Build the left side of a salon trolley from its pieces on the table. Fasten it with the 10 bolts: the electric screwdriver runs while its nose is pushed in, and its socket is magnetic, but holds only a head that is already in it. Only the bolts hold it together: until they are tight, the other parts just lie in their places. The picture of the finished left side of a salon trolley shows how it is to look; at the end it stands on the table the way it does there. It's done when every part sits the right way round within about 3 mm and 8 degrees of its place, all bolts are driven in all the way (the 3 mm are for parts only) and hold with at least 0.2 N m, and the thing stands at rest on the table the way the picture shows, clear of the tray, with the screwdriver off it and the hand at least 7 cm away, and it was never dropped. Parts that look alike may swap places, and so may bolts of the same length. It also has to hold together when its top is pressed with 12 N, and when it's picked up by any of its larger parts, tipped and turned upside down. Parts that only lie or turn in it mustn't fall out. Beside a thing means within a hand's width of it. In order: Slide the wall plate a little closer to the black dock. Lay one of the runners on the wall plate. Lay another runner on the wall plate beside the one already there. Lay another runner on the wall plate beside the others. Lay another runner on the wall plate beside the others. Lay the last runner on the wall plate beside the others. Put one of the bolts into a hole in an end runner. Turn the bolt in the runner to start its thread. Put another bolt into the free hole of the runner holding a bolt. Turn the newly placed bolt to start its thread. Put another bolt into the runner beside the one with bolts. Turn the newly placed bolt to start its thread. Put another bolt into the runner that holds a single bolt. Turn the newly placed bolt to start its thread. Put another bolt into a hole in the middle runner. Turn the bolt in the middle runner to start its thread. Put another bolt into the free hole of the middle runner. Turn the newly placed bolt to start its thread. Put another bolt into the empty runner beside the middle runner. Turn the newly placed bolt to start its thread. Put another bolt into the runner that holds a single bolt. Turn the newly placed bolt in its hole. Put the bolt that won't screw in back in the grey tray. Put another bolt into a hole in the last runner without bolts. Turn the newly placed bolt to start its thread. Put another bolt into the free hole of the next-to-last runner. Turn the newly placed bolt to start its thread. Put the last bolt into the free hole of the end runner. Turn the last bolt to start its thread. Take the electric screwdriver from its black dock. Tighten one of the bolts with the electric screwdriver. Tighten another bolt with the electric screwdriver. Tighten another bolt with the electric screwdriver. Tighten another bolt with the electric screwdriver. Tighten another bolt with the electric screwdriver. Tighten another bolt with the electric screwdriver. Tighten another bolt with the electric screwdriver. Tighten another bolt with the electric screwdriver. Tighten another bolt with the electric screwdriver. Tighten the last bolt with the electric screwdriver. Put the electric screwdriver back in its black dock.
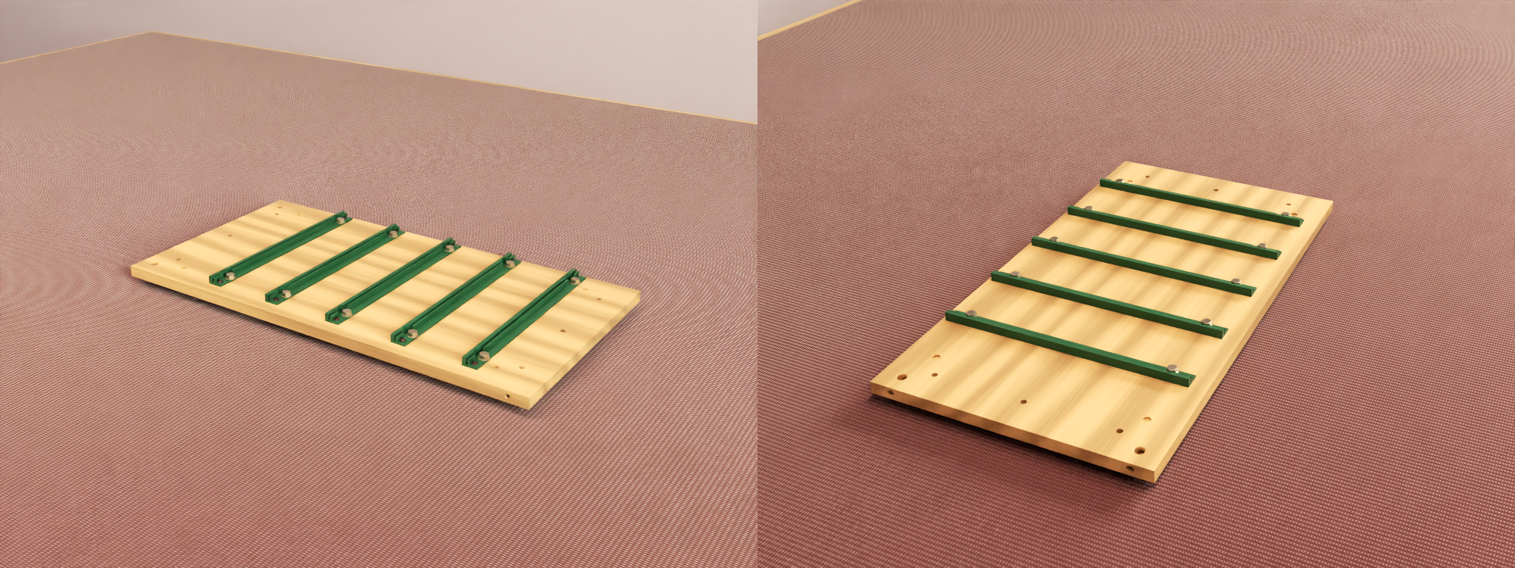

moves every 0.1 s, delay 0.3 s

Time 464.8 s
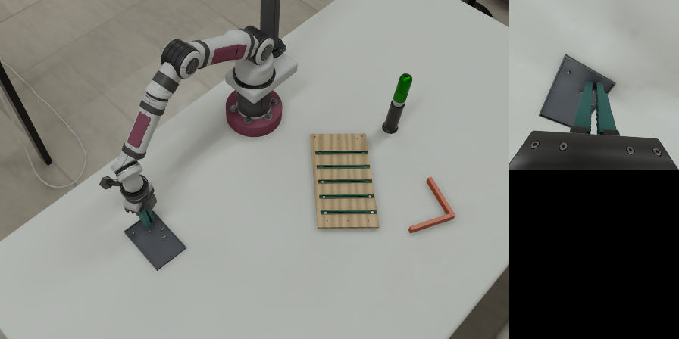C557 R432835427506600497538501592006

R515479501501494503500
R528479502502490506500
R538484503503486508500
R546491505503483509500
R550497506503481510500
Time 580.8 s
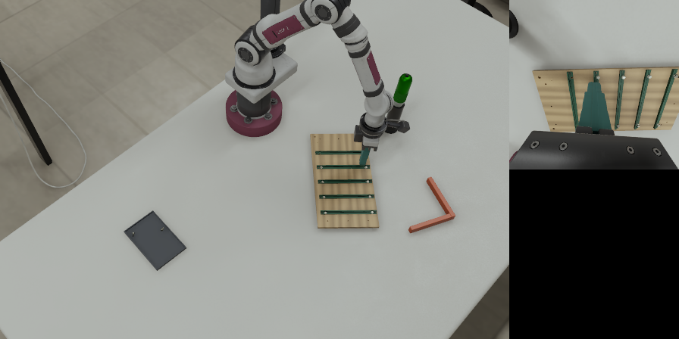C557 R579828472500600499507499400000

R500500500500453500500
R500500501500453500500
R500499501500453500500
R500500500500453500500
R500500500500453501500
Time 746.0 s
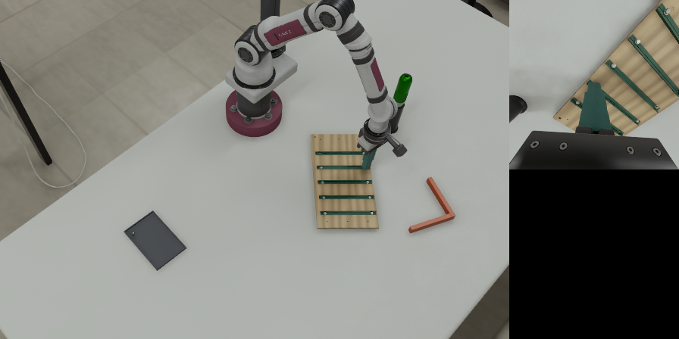C557 R581831470501600500417501444000

R500502500500557501500
R500502500500558501500
R499502500500558500500
R499501500500559500500
R500502500500559500500
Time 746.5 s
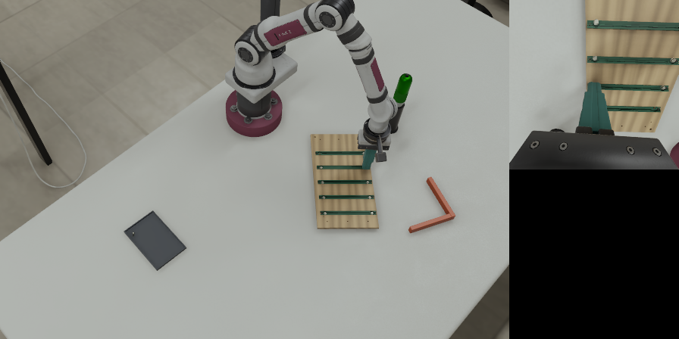C557 R581831469500600500403500526000

R500502500500558500500
R499502500500558500500
R499502500500558501500
R500502500501558501500
R500502501500558500500
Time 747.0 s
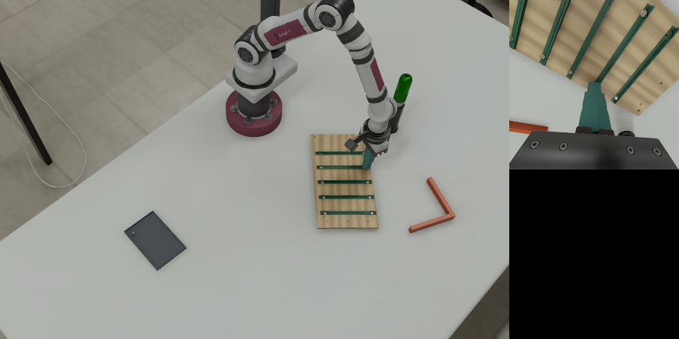C557 R580831470501600499474501597000

R500502500500559500500
R500501500500558500500
R500501500500558500500
R500501500500558500500
R500501500500558500500
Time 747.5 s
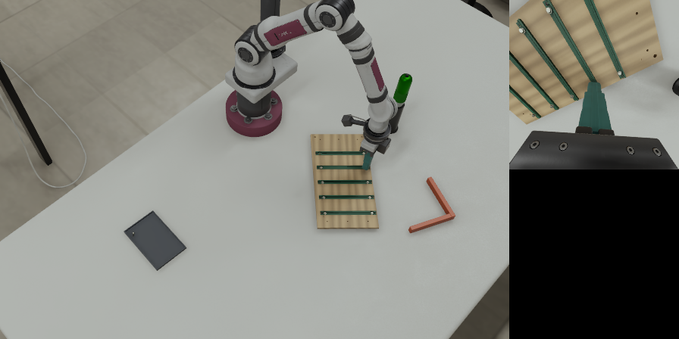C557 R580831470501600499571500570000

R500501500500558500500
R500501501500558499500
R500501500500558499500
R500501500500558500500
R500502500500559500500
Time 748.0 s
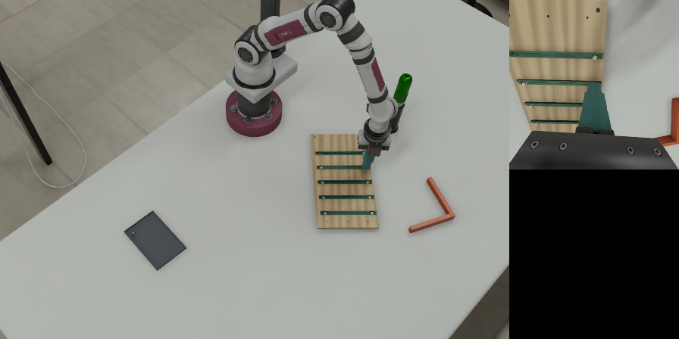C557 R581831471500600499596499474000

R500502500500558500500
R500501500500558500500
R500502500500558500500
R500502500500557500500
R500502500500549500500
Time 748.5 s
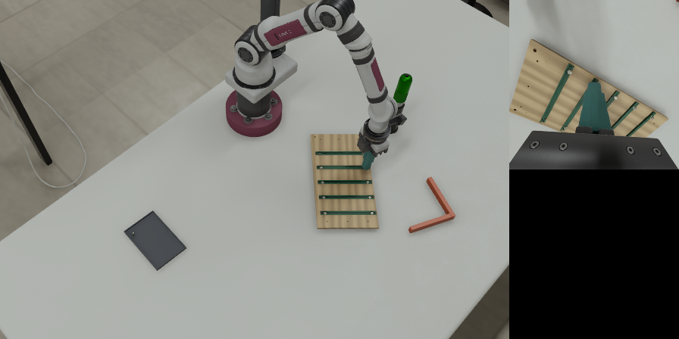C557 R581831470500600500535500406000

R500501500500539500500
R500500500499523500500
R500499500499506500500
R500498500500482500500
R500498500500461500500
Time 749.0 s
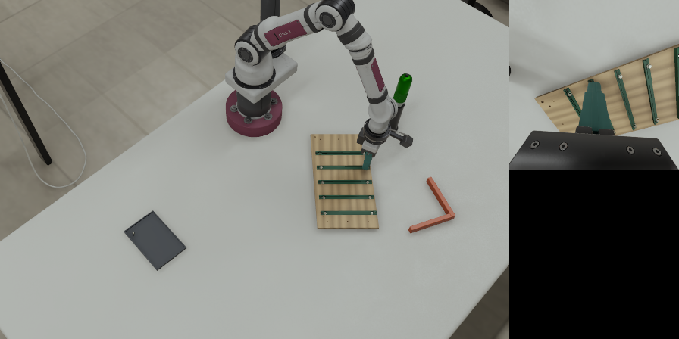C557 R581831470500600500450500413000

R500499500500448500500
R500500500500443500500
R500500500500442500500
R500500500500442500500
R500500500500442500500
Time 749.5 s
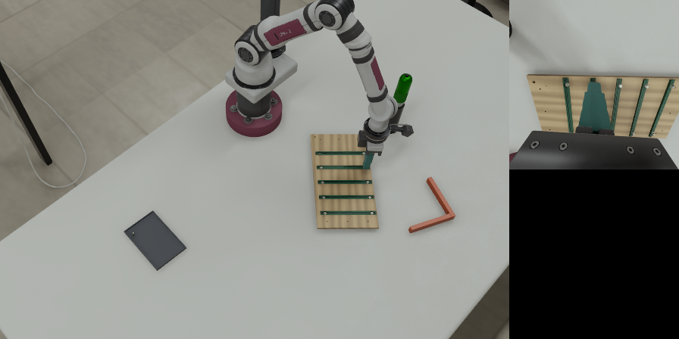C557 R581830470500600499515499401000

R500500500500443500500
R500500500500443501500
R500501500500445501500
R500502500501463500500
R500502500501487500500
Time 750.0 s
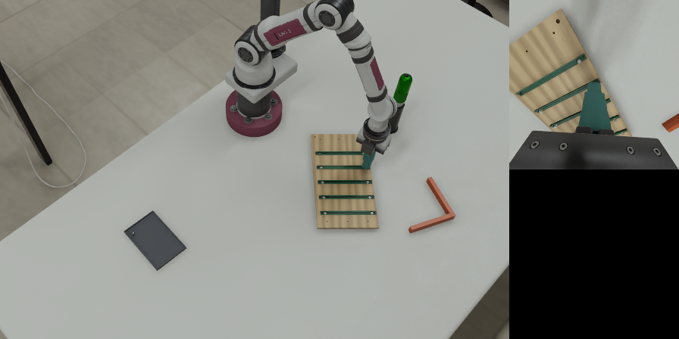C557 R581830471501600499593499464000

R500502500500517500500
R500501500500539500500
R500501500500552500500
R500501500500557500500
R500501500500559500500
